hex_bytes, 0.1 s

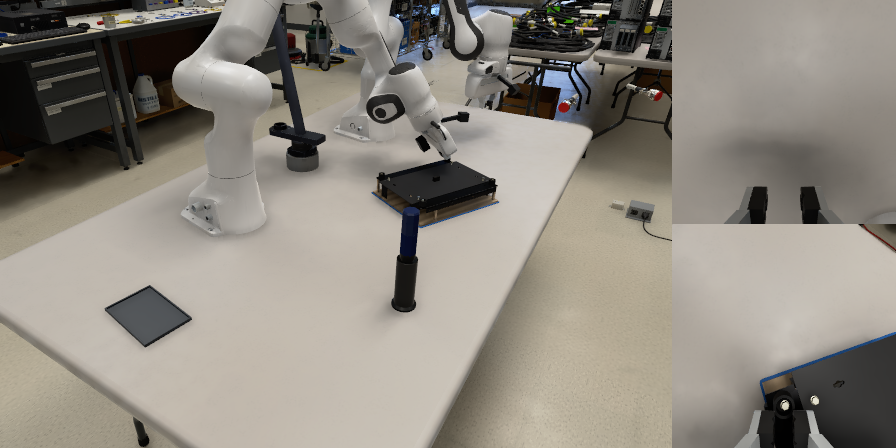R 308 541 1304, 50 87 4, 19 -7 -98, 13. L 500 484 1596, 1 100 0, -79 1 -61, 24. Camera 1375, 0 51 86, 100 1 0

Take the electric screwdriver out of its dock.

81F8057C9800800800D61800800800800800800B1A
